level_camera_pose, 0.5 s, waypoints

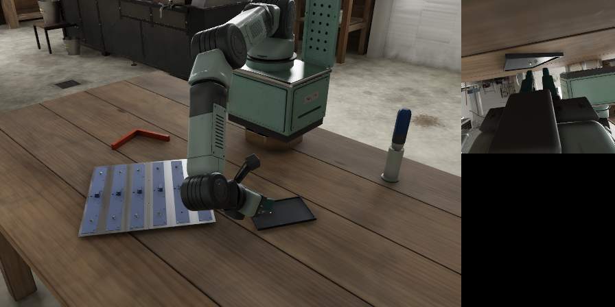R 79 570 795, 57 54 61, -73 0 68, 20. Camera 609, 0 48 88, 100 0 0
R520643449557554561427500568020

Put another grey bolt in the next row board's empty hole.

R520644449558554561427500569010
